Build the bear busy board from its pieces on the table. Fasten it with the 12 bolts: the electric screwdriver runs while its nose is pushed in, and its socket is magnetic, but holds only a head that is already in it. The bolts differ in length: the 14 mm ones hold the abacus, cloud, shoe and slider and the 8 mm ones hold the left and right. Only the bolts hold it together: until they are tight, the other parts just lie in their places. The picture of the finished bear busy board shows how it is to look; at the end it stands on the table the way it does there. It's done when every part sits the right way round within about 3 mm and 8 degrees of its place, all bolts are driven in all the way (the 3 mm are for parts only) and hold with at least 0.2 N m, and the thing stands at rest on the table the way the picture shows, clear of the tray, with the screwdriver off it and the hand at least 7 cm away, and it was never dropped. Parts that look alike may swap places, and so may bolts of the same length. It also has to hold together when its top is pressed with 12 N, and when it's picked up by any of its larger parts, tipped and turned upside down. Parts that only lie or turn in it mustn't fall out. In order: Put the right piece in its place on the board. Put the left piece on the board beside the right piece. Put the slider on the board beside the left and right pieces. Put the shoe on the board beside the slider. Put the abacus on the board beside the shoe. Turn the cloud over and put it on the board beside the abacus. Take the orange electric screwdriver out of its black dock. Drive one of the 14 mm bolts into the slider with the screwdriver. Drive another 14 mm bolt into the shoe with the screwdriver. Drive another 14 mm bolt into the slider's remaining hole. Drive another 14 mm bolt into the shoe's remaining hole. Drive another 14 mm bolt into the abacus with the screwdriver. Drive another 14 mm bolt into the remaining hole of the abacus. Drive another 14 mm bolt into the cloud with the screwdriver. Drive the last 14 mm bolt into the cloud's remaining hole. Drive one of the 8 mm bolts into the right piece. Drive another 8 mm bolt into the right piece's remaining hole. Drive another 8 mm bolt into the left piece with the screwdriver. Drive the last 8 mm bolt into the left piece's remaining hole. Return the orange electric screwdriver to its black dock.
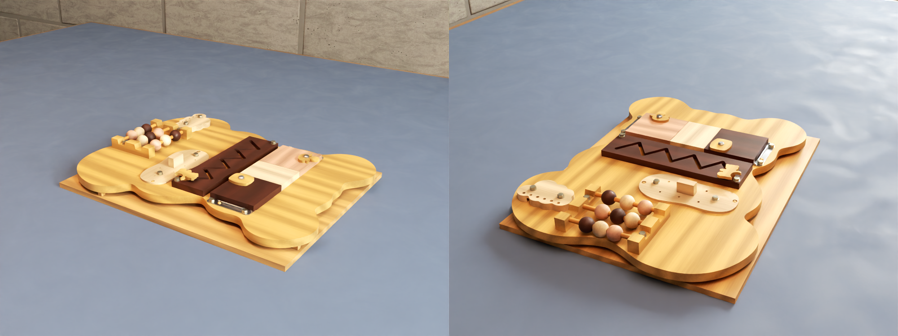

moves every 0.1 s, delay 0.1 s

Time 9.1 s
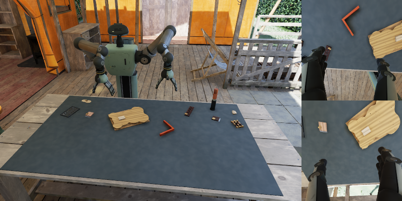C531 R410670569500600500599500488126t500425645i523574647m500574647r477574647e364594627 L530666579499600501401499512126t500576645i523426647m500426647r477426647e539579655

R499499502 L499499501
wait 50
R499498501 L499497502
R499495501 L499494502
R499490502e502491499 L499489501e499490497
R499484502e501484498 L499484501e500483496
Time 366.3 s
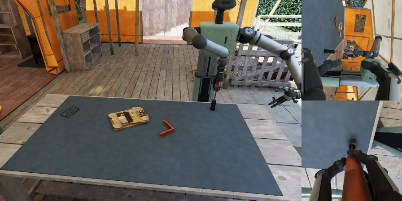C531 R642688618499600500494500600028t500480644i523498644m500525647r477500644e583581592 L733677568401499511501400500043t500531629i523400631m500470630r477398629e772617628

R499485501i500496499
R499490502r500497499
R500494501500500499500m500474490
hold
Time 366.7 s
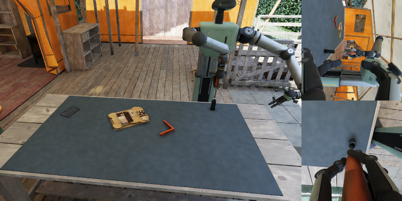C531 R642683618499600500494500600028t500480644i523498645m500525647r477500644e582578592 L733677568401499511500400500043t500531629i523400631m500470630r477398629e772617628

Ri500496498
hold
hold
Ri500497499
Rr500497499
hold
hold
Rr500498499
hold
Rm500473489
Ri500497499
hold
hold
hold
Ri500498499
hold
Rr500499500
hold
hold
hold
Rm500472488
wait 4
Ri500499500
hold
hold
Rr500499500
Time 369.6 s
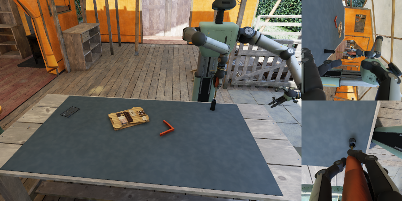C531 R642683618499600500494500600028t500480644i523499645m500526646r477501644e582579592 L733677568401500511500400500043t500531629i523400631m500470630r477398629e772617628

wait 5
Rt500528485i500499500m500472487
hold
hold
hold
Rm500471488r500500501
hold
hold
Rm500471487r500499499
hold
hold
Rr500500501
hold
Ri500500501
hold
hold
hold
Ri500500499
Rt500527486
hold
Ri500500501m500470487
hold
hold
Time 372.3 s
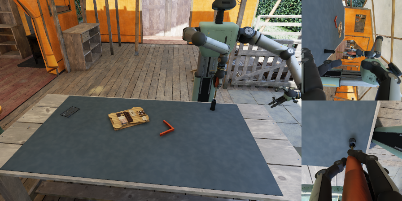C531 R642683618499600500494500600028t500481644i523499646m500526646r477501645e582579592 L733677568401500511500400500043t500531629i523400631m500470630r477398629e772617628

Rr500500499
hold
hold
hold
Rr500500501
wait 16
Rr500501500
hold
hold
hold
hold
hold
Rr500501501
hold
hold
hold
hold
hold
hold
hold
hold
hold
hold
hold
hold
Ri500501500
hold
hold
hold
hold
hold
hold
hold
hold
hold
hold
hold
hold
hold
hold
Ri500501501 B500497500
B500491500
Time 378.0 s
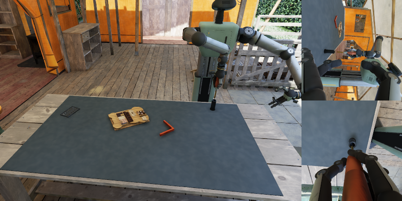C531 R642683618499600500494500600028t500481644i523499646m500526646r477501645e582579592 L733677568401499511501400500043t500531629i523400631m500470630r477398629e772617628

Rr500502501 B500485500
B500480500
B500475500
B500470500
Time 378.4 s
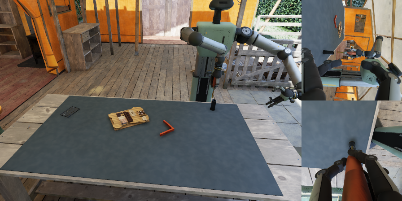C531 R633683619499600500494500600028t500481644i523499646m500526646r477501645e573579593 L724677569401500511500400500043t500531629i523400631m500470630r477398629e764617629

Rm500470487 B500465500
B500461500
B500456500
B500452499
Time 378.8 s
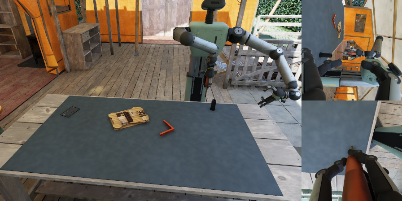C531 R616683620499600500494500600028t500481644i523499646m500526646r477501645e556579595 L708677571401499511501400500043t500531629i523400631m500470630r477398629e747617631

B500448499
B500444500
B499440500
B499437500
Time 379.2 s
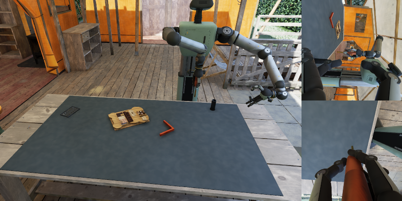C531 R592683623499600500494500600028t500481644i523499646m500526646r477501645e532579597 L683677573401499511500400500043t500531629i523400631m500470630r477398629e722617633

B500435499
B500433500
B500430500
B500429500
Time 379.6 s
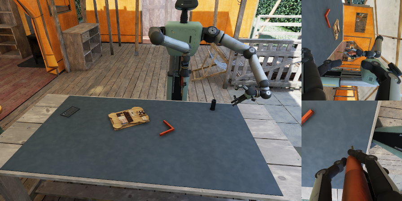C531 R562683626499600500494500600028t500481644i523499646m500526646r477501645e502579600 L653677576401499511500400500043t500531629i523400631m500470630r477398629e693617636

B500428499
B500427499
B500428500
B499428500
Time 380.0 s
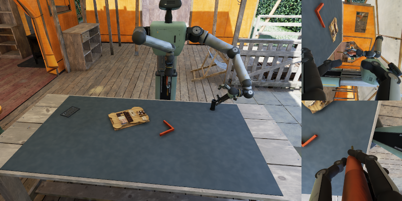C531 R530683630500600500494500600028t500481644i523499646m500526646r477501645e470579604 L621677579401500511500400500043t500531629i523400631m500470630r477398629e661617639

B499427500
B500428499
B500429499
B500431500
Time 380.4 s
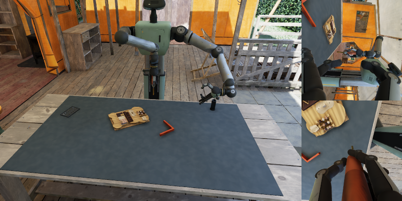C531 R498683633499600500494500600028t500481644i523499646m500526646r477501645e438579608 L589677583401500511500400500043t500531629i523400631m500470630r477398629e629617643

B500434500
B500437499
B500438500
B500442500
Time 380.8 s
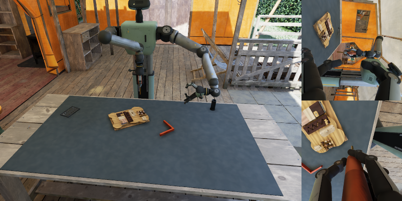C531 R470683636499600500494500600028t500481644i523499646m500526646r477501645e410579611 L561677586401499511500400500043t500531629i523400631m500470630r477398629e600617645

B500445500
B500449499
B500453500
B499458500
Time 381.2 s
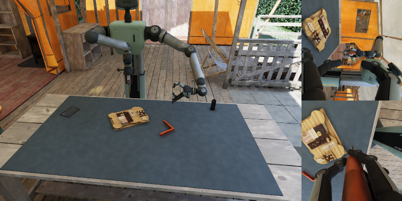C531 R447683639500600500494500600028t500481644i523499646m500526646r477501645e387579613 L537677588401500511500400500043t500531629i523400631m500470630r477398629e577617648

B499462500
B500467500
B500472500
B500477500
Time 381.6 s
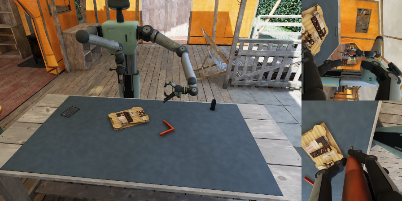C531 R432683641500600500494500600028t500481644i523499646m500526646r477501645e372579615 L523677590401500511500400500043t500531629i523400631m500470630r477398629e562617650

B500482500
B500488500
B500493500
hold
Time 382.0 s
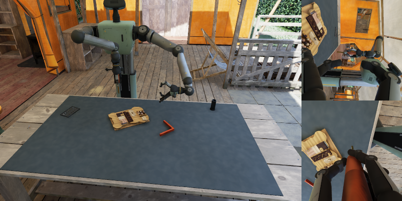C531 R426683641500600500494500600028t500481644i523499646m500526646r477501645e366579616 L517677591401500511500400500043t500531629i523400631m500470630r477398629e556617650

hold
hold
hold
hold
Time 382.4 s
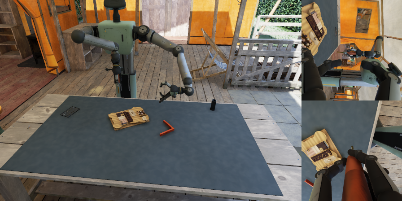C531 R426683641499600500494500600028t500481644i523499646m500526646r477501645e366579616 L517677591401499511501400500043t500531629i523400631m500470630r477398629e557617650

hold
hold
hold
hold
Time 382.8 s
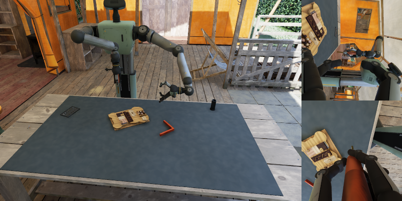C531 R426683641499600500494500600028t500481644i523499646m500526646r477501645e366579616 L517677591401500511500400500043t500531629i523400631m500470630r477398629e557617650

Rm500471487
hold
hold
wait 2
R497499500
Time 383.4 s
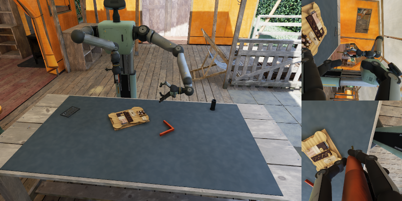C531 R426683641499600500494500600028t500481644i523500646m500526646r477502645e366579616 L517677591401500511500400500043t500531629i523400631m500470630r477398629e557617650

R493499499500501500500
R486500497
R478501494500502500500
R468502491500504499500
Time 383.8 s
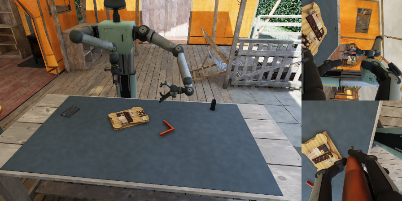C531 R420684639499600500496500600028t500481644i523500646m500526646r477502645e360579616 L517677591401499511500400500043t500531629i523400631m500470630r477398629e557617650

R459504489500504499500
R454504488500504500500
R453503487500505500500
R454502486500505500500e451497517
